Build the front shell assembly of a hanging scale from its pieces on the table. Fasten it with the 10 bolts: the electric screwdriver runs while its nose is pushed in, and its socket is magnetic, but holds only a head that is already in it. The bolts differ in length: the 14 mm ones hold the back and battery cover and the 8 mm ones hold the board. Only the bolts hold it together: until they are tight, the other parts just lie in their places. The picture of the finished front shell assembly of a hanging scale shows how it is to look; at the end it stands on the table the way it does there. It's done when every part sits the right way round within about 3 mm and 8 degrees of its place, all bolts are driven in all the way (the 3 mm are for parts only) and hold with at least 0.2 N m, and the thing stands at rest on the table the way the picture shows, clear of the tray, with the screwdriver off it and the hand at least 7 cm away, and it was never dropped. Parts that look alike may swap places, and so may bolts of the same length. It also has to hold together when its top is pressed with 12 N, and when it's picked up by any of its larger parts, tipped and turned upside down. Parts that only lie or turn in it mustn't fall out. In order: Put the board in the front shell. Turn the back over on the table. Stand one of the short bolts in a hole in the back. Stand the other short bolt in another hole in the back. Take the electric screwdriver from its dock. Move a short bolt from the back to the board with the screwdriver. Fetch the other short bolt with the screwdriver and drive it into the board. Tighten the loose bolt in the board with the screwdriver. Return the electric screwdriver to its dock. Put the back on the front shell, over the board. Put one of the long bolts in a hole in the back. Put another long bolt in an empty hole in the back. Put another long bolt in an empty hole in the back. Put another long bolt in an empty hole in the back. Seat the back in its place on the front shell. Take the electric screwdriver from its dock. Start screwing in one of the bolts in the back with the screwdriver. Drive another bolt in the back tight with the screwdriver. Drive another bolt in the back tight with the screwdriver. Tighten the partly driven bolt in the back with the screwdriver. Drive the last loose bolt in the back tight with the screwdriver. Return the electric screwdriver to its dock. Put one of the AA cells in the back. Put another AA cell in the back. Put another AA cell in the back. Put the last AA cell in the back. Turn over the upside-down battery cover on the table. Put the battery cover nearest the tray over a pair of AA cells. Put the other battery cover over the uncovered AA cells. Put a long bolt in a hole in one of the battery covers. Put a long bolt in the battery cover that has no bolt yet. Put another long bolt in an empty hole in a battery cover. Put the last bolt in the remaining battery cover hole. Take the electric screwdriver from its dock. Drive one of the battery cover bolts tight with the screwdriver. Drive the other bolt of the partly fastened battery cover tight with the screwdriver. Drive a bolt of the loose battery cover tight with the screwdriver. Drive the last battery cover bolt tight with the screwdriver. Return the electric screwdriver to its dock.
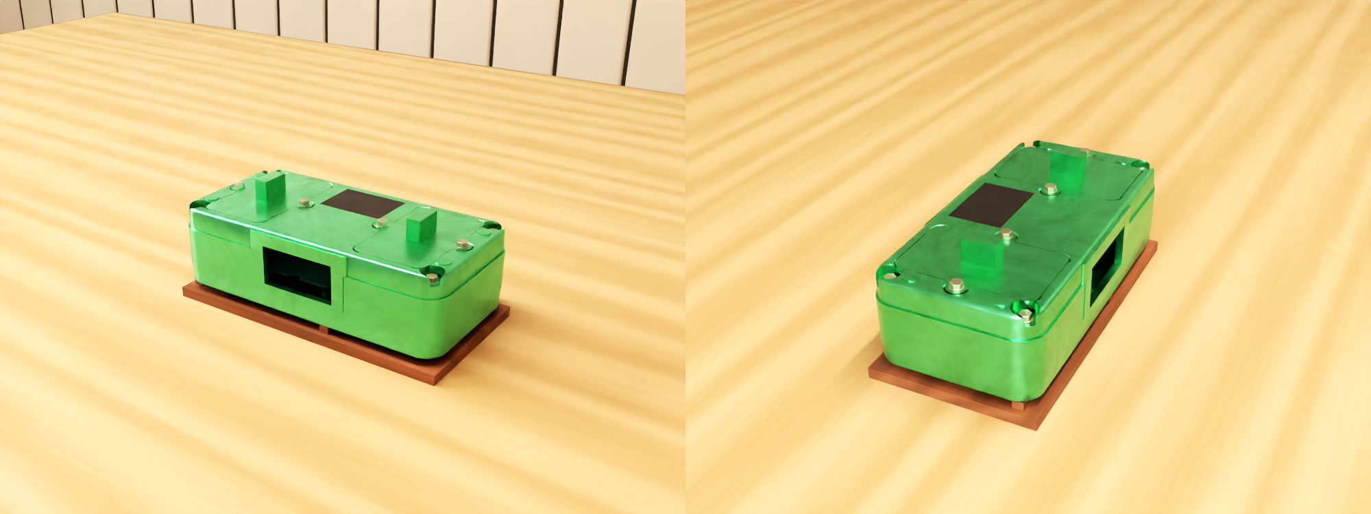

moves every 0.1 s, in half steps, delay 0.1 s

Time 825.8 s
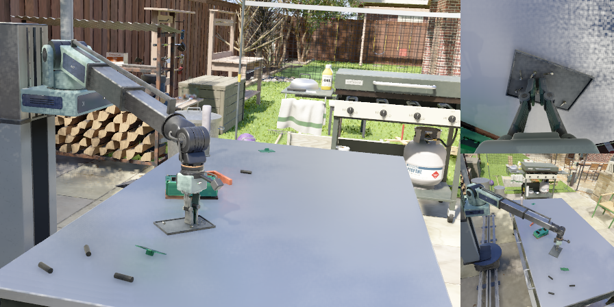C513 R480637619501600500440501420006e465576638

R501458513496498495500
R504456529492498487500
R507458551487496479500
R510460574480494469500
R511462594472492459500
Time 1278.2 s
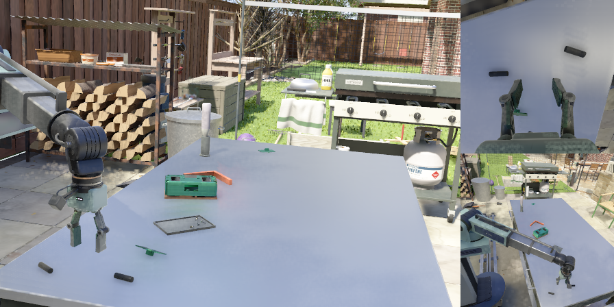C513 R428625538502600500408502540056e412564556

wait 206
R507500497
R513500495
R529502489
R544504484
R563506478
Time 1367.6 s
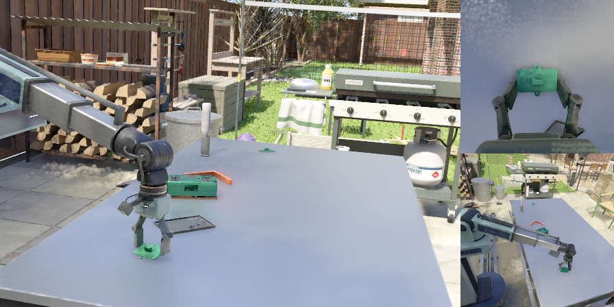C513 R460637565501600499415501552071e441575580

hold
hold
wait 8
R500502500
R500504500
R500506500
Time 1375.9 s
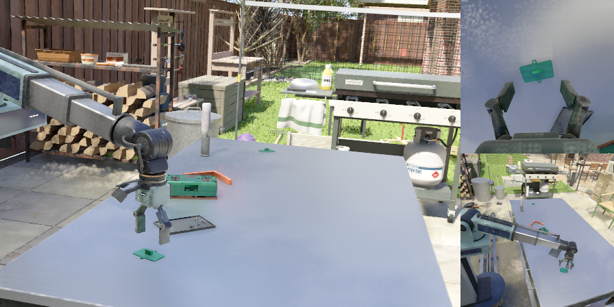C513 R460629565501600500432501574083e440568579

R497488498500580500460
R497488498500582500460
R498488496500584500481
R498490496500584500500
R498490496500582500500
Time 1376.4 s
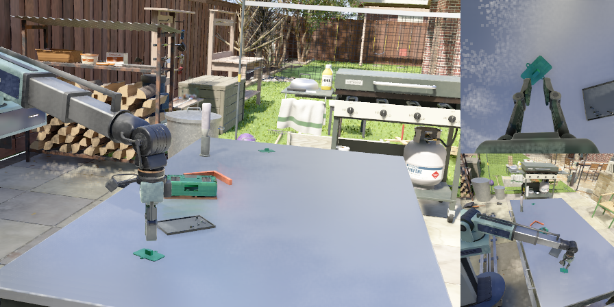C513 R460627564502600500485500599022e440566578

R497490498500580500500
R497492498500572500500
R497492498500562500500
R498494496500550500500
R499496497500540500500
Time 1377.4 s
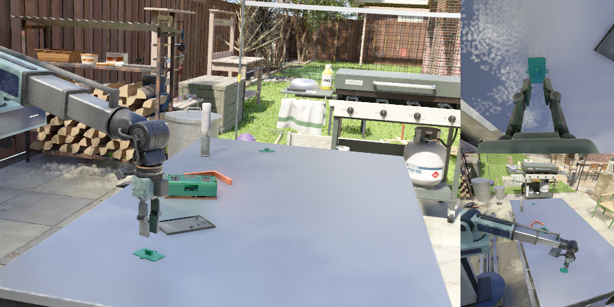C513 R459624563502600500554499584022e439564577

R500500500500502500500
R500500500
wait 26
R500504500
R500510500
R500520500
R500534500
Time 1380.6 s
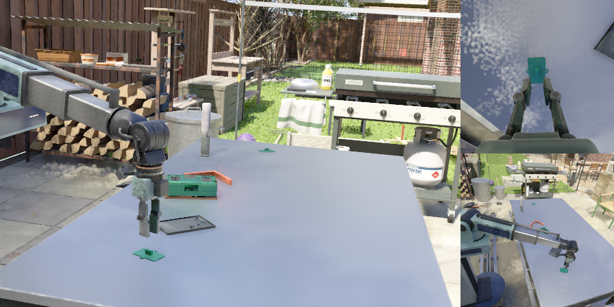C513 R459625563502600500555499584022e439564577

R500540500
R500542500
R500534500497500501500
R500530500
R500524500
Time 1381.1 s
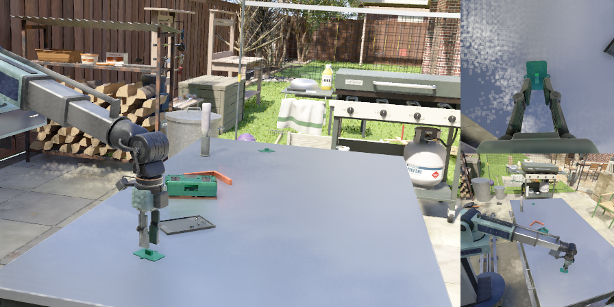C513 R459632563502600500555499584022e439570577

R500520500500500500500
R500516500
R500512500
hold
hold
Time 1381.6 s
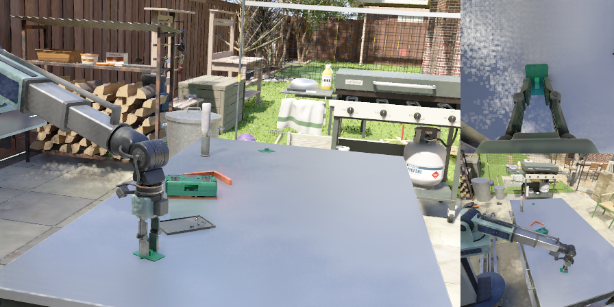C513 R459636563502600499555500584022e439574578

hold
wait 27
R500500500500500500478
hold
hold
hold
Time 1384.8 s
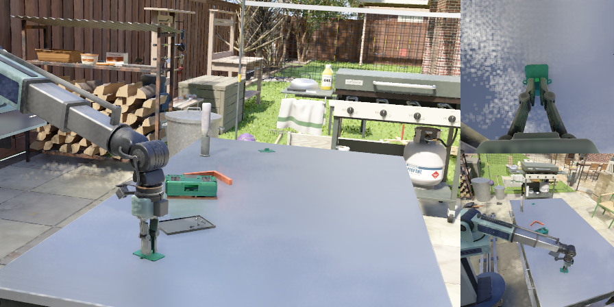C513 R459637563502600499555500584007e439574578

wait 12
R500494500
R500484500
R498470503
R499458509500502500500
R500456524500506500500
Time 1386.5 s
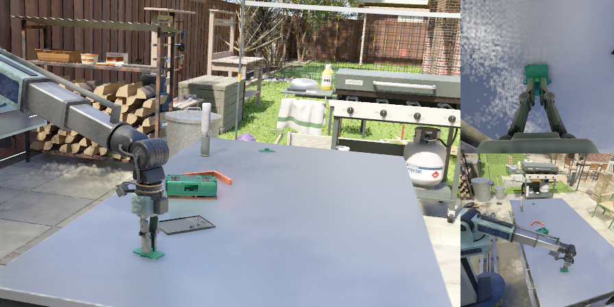C513 R459634563502600499555500584007e439573578

R503458546500510500500
R503464574500514500500
R505466600500520500500
R503468618500524500500
R503470628500526500500
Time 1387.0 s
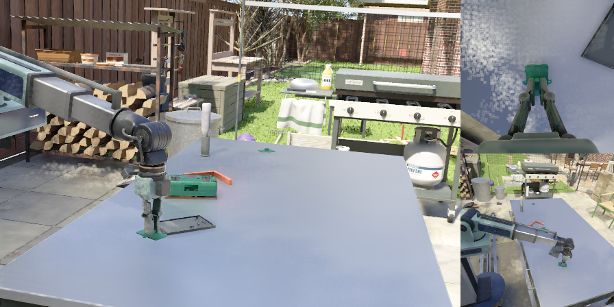C513 R459626574502600499561500579007e438565588

R503474632500526500500
R504476633502526501500
R504478633502528501500
R506478634502528501500
R504480633500528500500
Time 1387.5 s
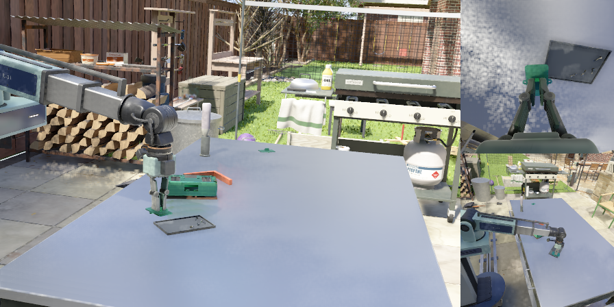C513 R460620602501600499575500566007e438560612

R504480633501526498500
R504482633501526498500
R505482636501526498500
R505482636500528500500
R505482636502528501500
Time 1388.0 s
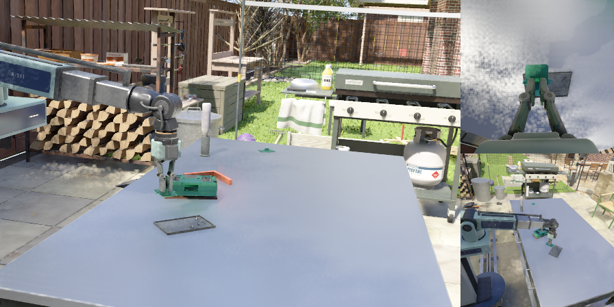C513 R461616630501600499587499550007e437556636

R503482635502528501500
R503484635502528501500
R503486635500528500500
R503488635500526500500
R505492629500526500500
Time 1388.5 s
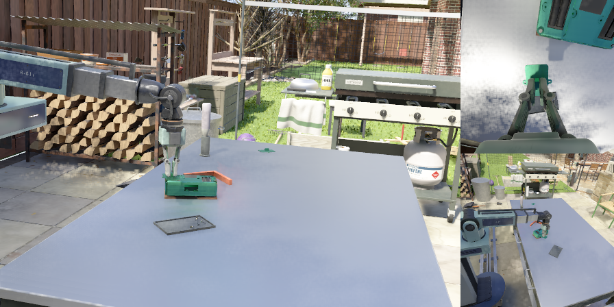C513 R461613659501600499595500531007e437553661

R503496620503524499500
R502504600503520499500
R501510580503516499500
R502520554500510500500
R502528533500506500500
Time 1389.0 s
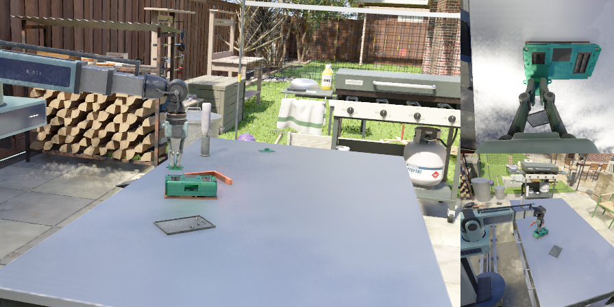C513 R461612682500600499599500515007e437553680

R502530516
R499526504
R499518502
R500512500
R500508500
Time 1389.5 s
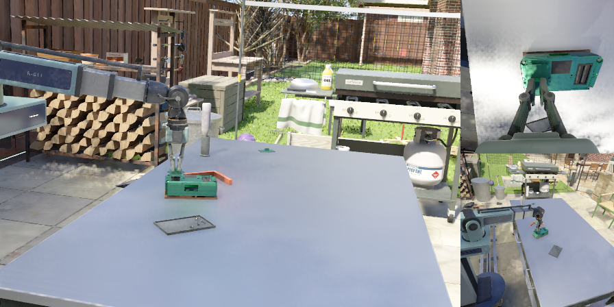C513 R462618686500600499599500512007e437557684

hold
hold
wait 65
R500502500
R500508500499502502500
R498514499497502501500
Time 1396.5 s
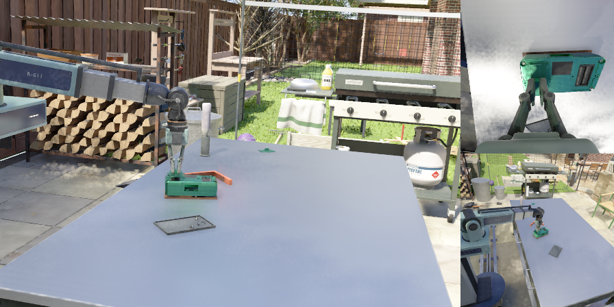C513 R462619686500600499599500512007e437558684

R498518499
R498516499
R500514500
R502510501
hold
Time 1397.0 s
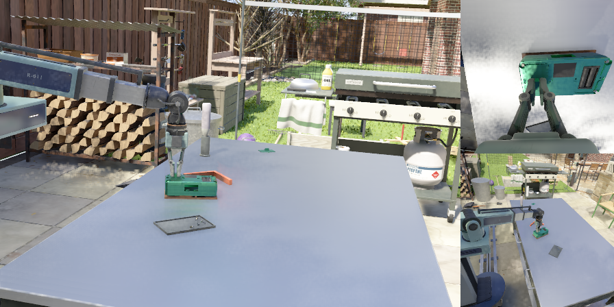C513 R461622686500600498599500512007e437561684

R502504501
R502504501500500500500
hold
R499504502
hold
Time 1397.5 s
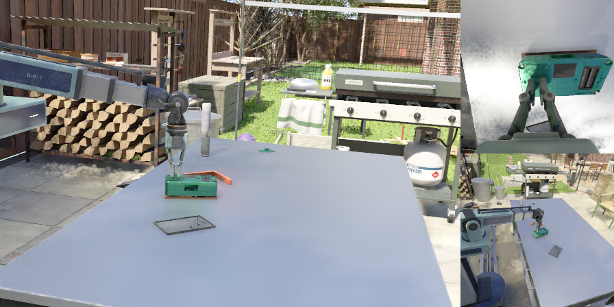C513 R461622686500600497599500511007e437561685

R497504501
hold
R498502499
hold
R499502497
hold
R501502498
hold
R500502500
hold
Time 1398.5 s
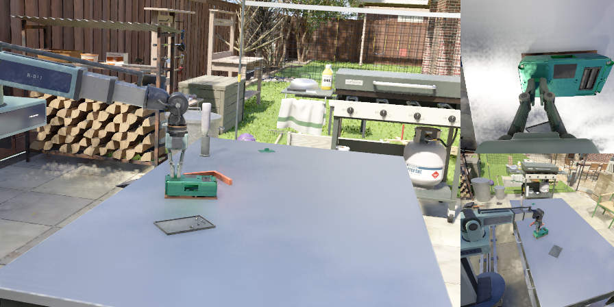C513 R461623686500600498599500512007e438562684

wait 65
R500502500500500500514
R500502500500500500511
hold
hold
hold
hold
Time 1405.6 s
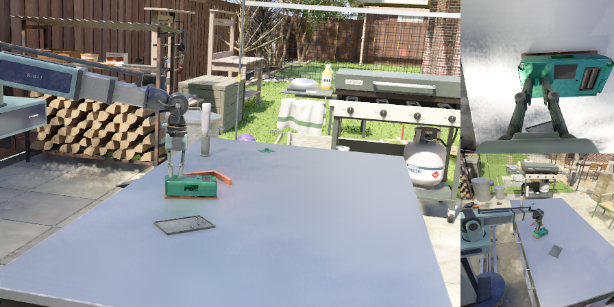C513 R461623686500600498599500512018e437562684

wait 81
R500498500
R500492500
R500482500
R500466500
R500458500
R498456499
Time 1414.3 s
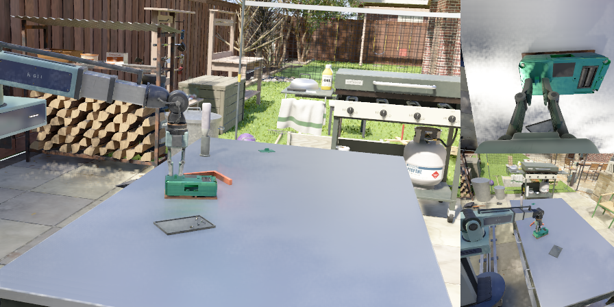C513 R462620686500600498599500512018e437560684

R498464499
R500474500
R500484500
hold
hold
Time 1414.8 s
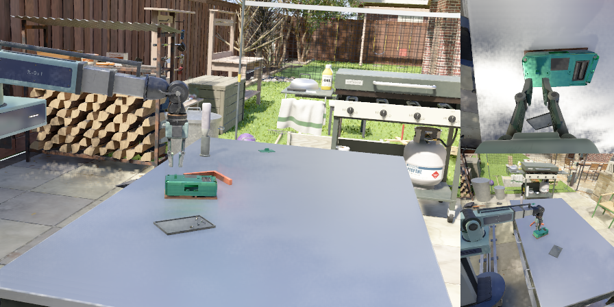C513 R461613686500600498599500512018e437554684

hold
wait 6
B500502500
B500508500
B500517500
B501527500
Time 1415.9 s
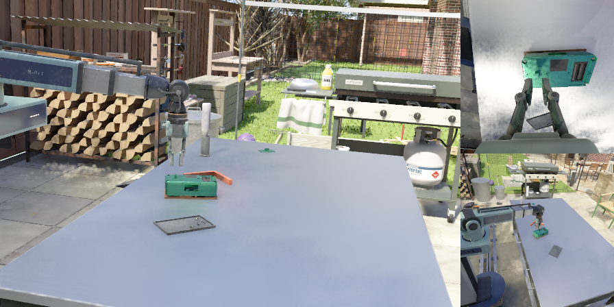C513 R462613688500600498599500512018e437553686

B501537500
B500545500
B501553500
B502559500
B501564500
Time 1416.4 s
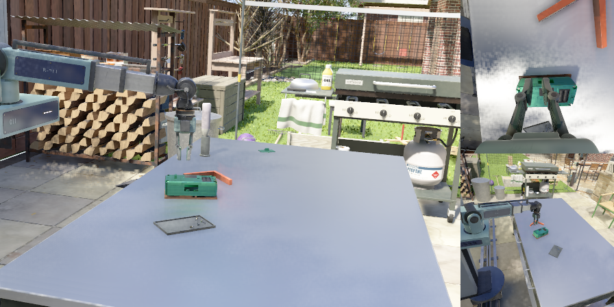C513 R467613710500600498599500512018e442553705

B501567500
B501569500
B501570500
B501570500
B501568499
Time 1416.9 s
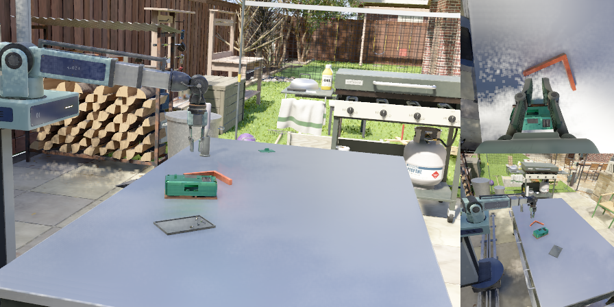C513 R474613746500600498599500512018e450553740

B502564499
B501559500
B500553500
B501546500
B501539500
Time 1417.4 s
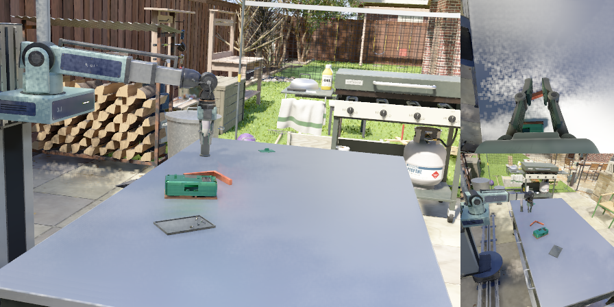C513 R481613777500600498599500511018e457553772

B500530500
B500520500
B501510500
hold
hold
